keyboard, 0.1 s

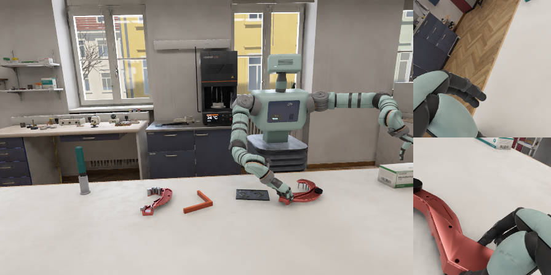R 324 489 955, 36 87 35, 63 5 -78, 23, tips 13 13 104, 12 61 105, 5 37 53. L 896 357 1025, 0 100 0, -88 0 48, 60, tips 13 -3 105, 17 -75 106, 3 -76 105. Base. Camera 515, -1 22 98, 100 3 0

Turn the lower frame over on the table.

R> d1 s1 i1 j1 x15 L> x1
